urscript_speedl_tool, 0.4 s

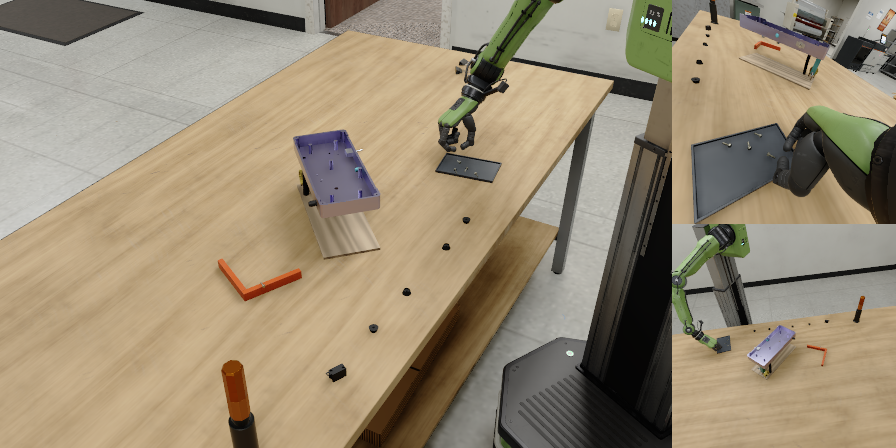R 284 911 1583, 10 96 -26, -95 1 -31, 3, tips 18 34 106, 18 60 108, 7 43 74, -10 40 66. Base. Camera 937, -2 58 81, 100 4 0

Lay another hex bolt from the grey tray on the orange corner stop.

speedl(in_tool([0.006, 0.006, 0.021, -0.02, -0.02, 0.08]), a=5)
rq_move(246)
set_thumb([0.000, 0.000, 0.000])
set_index([0.000, 0.000, 0.000])
set_middle([0.000, 0.000, 0.000])
set_ring([0.000, 0.000, 0.000])
set_base([0.000, 0.000, 0.000])
